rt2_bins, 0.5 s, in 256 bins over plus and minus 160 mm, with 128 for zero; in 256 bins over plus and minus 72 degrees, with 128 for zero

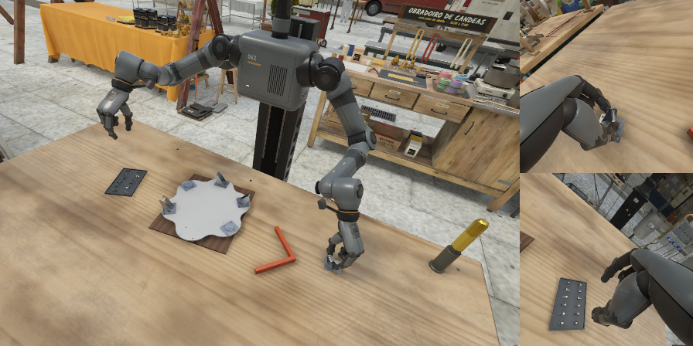R 560 -329 207, 0 1 -100, 100 0 0, 28, tips 17 16 123, 26 77 125, 6 44 75, -13 40 66. L 525 475 30, 17 -18 -97, -57 -82 5, 7, tips 16 -30 122, 25 -62 124, 6 -44 72, -13 -40 64. Camera 1036 405 690, -72 -30 -63, -46 88 11

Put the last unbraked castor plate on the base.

0 128 128 128 128 128 128 180 128 128 128 128 128 128 128 128 128 128 128 128 128 128 134 128 128 128 255 129 127 128 128 129 128 128 128 123 128 128 124
